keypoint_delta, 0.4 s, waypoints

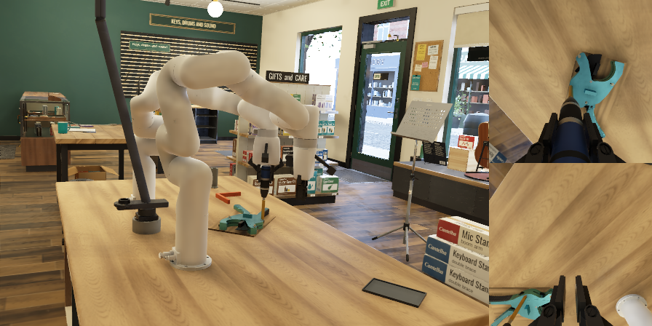R 205 332 1434, 1 100 0, -34 0 -94, 14. L 96 329 1650, 1 100 -1, -100 1 10, 35. Camera 1293, 1 17 99, 100 -6 0

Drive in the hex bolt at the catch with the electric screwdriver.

R500500500 L499506500515499499487500502
